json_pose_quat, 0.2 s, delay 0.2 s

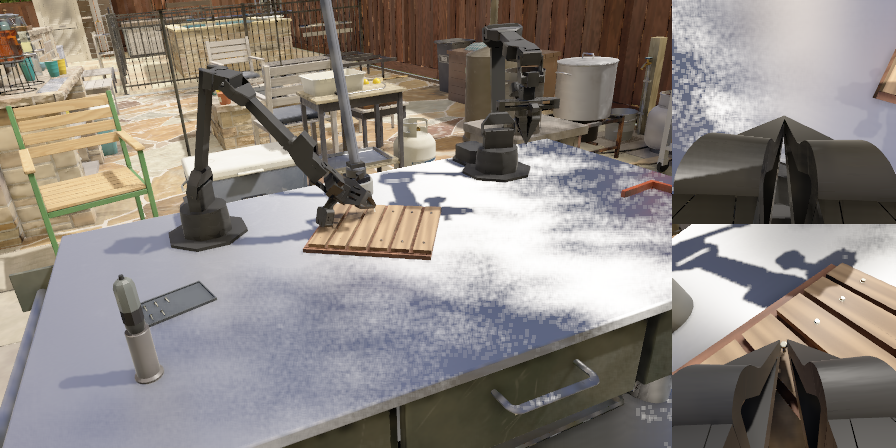R 199 -41 39, -16 74 -66, 97 23 2, 6. L 327 351 187, 8 -4 -100, -42 -91 0, 0. Camera 1384 -551 574, -86 29 -41, 35 93 -8
{"right": {"position": [0.199, -0.041, 0.039], "rotation": [0.318, -0.563, -0.715, -0.265], "gripper": 0.006}, "left": {"position": [0.327, 0.351, 0.187], "rotation": [0.011, 0.976, -0.214, 0.042], "gripper": 0.000}}

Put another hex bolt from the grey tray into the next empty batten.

{"right": {"position": [0.199, -0.041, 0.037], "rotation": [0.319, -0.563, -0.715, -0.264], "gripper": 0.001}}
